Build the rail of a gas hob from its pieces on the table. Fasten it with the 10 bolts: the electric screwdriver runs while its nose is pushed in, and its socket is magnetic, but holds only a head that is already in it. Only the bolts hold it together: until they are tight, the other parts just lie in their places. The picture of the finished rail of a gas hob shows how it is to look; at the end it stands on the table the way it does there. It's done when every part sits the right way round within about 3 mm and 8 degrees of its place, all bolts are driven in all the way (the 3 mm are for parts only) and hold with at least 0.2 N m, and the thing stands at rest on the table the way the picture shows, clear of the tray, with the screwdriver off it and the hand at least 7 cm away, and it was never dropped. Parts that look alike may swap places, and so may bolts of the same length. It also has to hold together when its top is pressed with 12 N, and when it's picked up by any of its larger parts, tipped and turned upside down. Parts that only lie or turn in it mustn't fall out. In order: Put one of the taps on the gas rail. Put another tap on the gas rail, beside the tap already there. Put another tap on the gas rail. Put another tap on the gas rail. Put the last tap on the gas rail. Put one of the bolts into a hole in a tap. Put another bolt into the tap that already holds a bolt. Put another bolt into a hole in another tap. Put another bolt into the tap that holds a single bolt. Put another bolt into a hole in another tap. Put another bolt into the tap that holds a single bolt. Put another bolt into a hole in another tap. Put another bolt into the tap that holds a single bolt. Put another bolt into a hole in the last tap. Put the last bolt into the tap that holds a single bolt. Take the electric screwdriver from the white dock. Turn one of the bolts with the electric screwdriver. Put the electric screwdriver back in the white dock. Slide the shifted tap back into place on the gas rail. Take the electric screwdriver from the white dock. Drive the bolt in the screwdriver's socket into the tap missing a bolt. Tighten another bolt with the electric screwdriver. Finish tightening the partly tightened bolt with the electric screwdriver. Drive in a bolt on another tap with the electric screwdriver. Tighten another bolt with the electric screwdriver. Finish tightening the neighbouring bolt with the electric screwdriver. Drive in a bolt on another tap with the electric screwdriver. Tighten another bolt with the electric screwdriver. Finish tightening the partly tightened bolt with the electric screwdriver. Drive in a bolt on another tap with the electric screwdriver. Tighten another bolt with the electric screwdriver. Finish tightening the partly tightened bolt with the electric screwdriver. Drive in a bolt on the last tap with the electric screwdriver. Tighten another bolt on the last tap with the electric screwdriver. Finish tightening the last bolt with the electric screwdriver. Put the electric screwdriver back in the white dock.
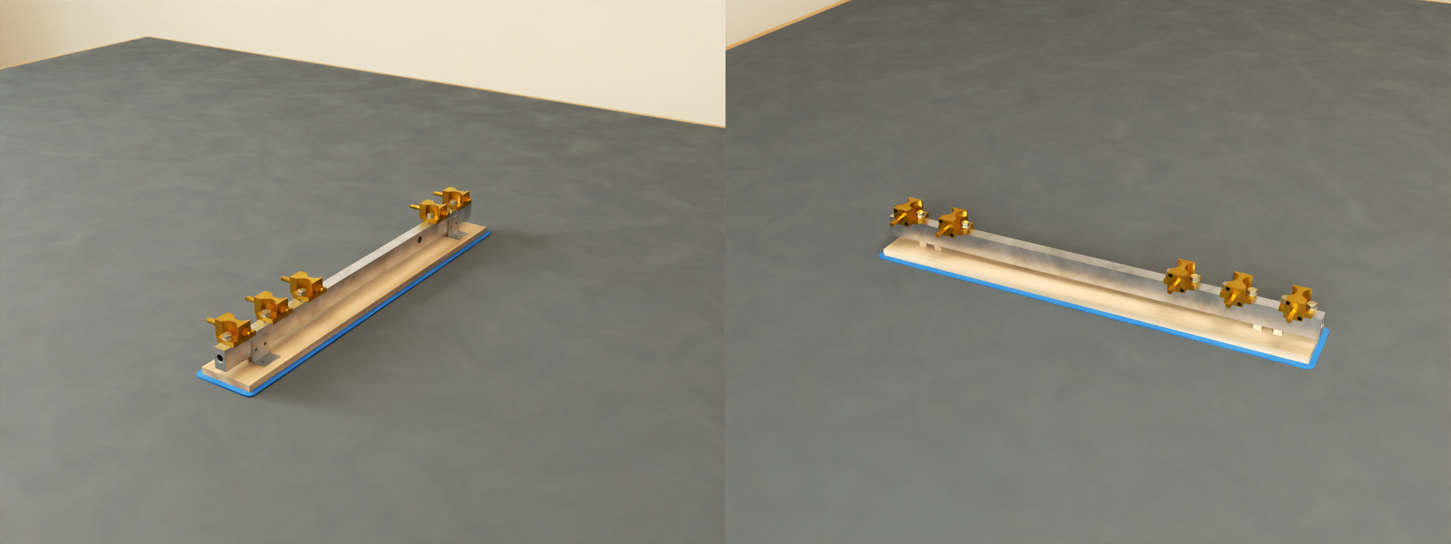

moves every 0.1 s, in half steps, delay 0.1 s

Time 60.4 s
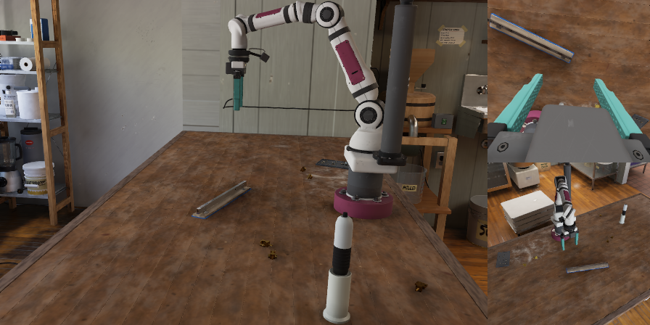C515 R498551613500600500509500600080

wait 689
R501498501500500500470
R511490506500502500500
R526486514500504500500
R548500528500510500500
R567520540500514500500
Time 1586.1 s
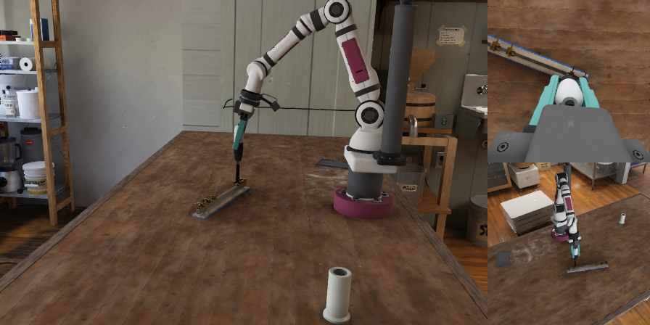C515 R497581601475597505515499599030

R499502501
R500504500
R500504500
R501502501
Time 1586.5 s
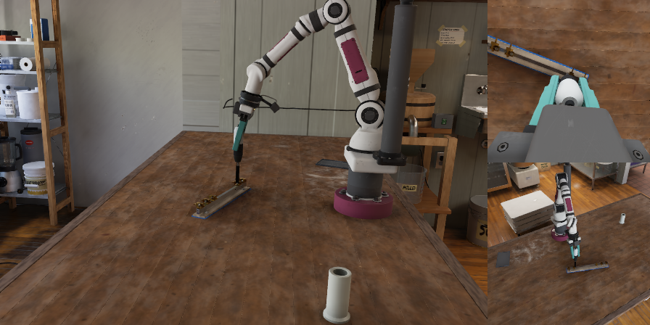C515 R497582602475597505515498599030

R501502501
hold
R500500500
hold
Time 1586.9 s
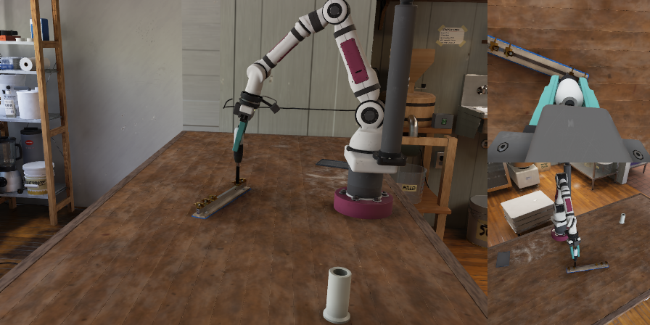C515 R497582602475597505515499599030

hold
hold
hold
hold
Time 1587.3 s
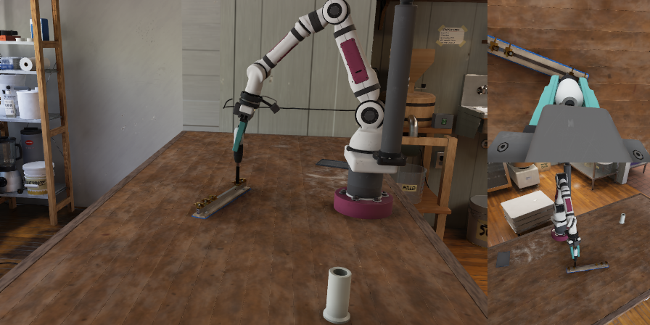C515 R497582602475597505515499599030

hold
hold
hold
hold
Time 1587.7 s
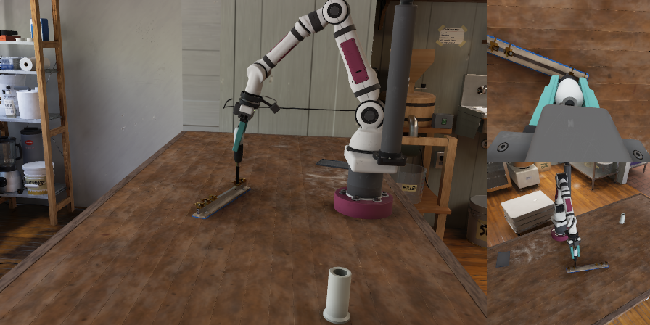C515 R497582602475597505515499599030

hold
R500502500
R500504500
R500506500
R500506500
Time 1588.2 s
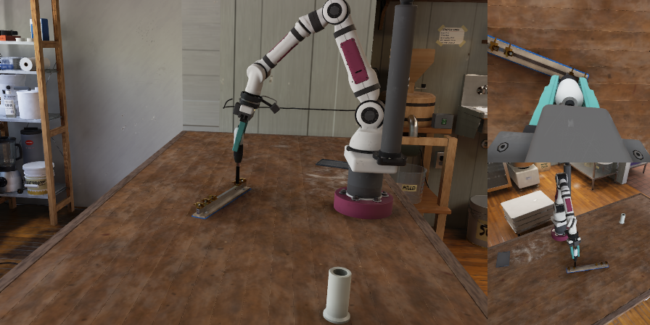C515 R497582602475597505515499599030

R500506500
hold
R500506500
hold
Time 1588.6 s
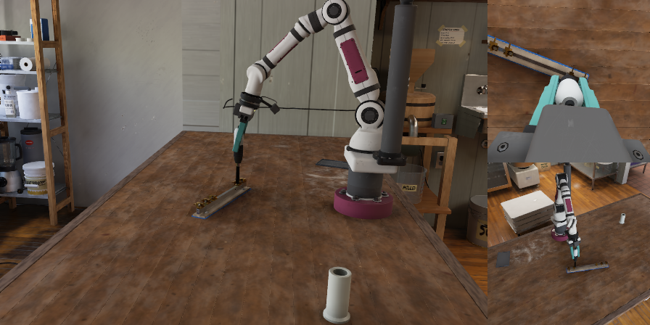C515 R497582602475597505515499599030

R500504500
R500506500
hold
R501506501
